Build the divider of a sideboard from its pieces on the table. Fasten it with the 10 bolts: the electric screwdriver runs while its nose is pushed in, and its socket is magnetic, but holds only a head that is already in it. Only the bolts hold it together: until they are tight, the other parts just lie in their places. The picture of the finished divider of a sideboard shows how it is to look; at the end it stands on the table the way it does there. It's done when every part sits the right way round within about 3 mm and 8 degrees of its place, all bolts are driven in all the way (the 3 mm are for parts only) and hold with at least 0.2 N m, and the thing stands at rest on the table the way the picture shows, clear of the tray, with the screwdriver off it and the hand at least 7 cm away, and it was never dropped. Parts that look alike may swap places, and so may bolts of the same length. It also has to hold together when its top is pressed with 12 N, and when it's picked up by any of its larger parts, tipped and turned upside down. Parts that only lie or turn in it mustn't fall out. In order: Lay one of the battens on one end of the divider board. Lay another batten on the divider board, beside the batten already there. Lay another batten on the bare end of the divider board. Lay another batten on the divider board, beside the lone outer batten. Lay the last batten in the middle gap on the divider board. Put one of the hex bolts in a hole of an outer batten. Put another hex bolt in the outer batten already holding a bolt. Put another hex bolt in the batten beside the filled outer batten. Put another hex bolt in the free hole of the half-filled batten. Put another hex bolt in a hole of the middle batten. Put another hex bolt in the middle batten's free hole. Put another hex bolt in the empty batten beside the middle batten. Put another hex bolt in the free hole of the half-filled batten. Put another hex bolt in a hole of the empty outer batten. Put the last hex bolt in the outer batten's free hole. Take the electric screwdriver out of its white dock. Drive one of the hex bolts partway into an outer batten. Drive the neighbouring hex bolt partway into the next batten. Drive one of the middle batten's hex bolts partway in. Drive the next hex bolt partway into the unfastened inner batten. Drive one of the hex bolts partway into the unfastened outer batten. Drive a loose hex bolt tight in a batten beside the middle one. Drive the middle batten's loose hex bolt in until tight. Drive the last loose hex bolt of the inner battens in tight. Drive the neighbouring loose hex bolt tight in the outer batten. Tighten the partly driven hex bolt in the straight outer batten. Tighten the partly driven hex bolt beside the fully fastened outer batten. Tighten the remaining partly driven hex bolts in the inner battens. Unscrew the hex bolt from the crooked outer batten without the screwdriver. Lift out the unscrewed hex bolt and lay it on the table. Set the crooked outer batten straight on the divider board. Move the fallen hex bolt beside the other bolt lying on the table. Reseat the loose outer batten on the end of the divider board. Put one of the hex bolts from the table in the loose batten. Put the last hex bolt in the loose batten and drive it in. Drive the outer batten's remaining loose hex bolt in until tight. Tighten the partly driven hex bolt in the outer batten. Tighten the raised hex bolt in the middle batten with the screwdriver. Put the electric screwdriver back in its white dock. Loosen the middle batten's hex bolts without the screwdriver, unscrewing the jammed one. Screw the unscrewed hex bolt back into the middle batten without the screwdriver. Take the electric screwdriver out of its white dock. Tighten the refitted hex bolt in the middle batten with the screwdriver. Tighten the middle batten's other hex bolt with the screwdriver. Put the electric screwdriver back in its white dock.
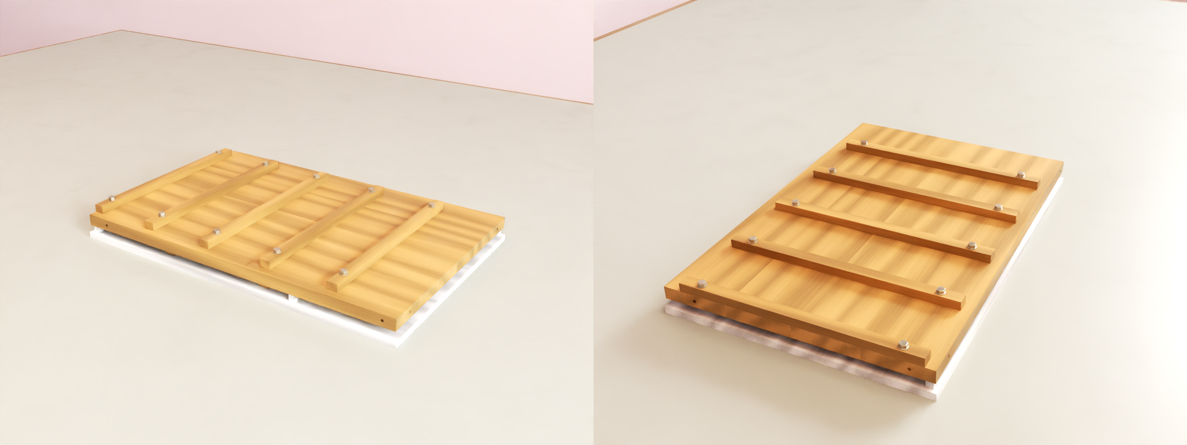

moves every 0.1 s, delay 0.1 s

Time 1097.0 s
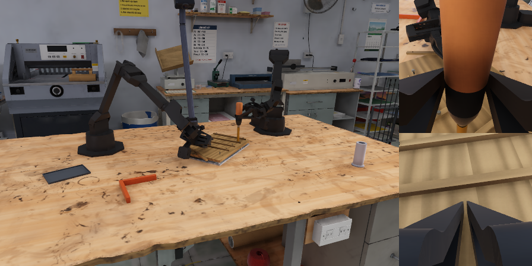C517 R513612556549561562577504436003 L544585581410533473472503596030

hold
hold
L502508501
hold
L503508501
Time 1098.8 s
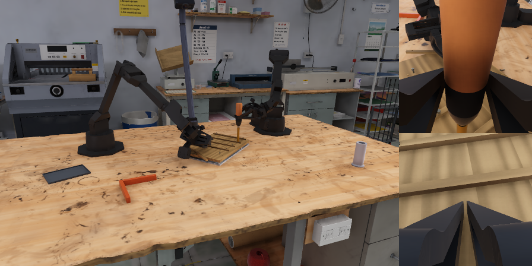C517 R513612556549561562577504436003 L544586581410533473472503596030

hold
hold
L503509502
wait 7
L502507501
L501498500500499500500
L500489499498499502500
L500486499497498502500
L499484499
L499478498496498502500
L499471496496498502500
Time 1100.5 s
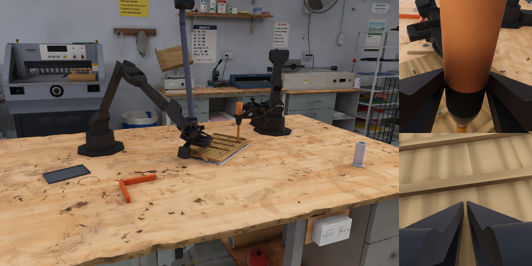C517 R513612556549561562577504436003 L544585581410533472471503596030

L498464493496498502500
L494463487495497501500
L485467476496495501500
L478473466496492501500
L474479461497491502500
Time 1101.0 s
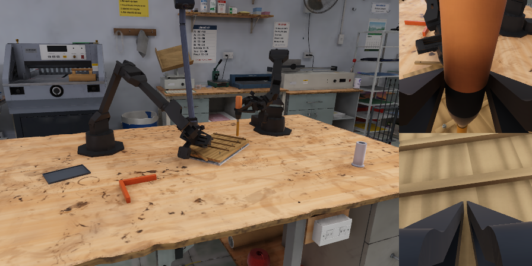C517 R513612556549561562577504436003 L542577577411533467466504594030

L476485463498491502500
L483488473498493502500
L490490483
hold
hold
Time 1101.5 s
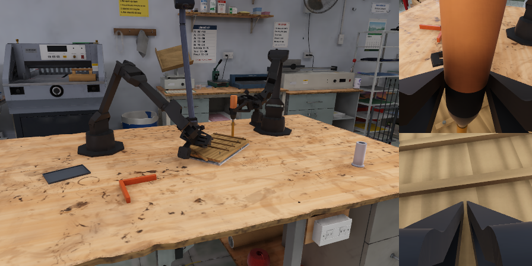C517 R513612556549561562577504436003 L536575567415532459458504591030

hold
L497489496
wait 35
L498494498
L500500499499500502500
L500507501499501502500
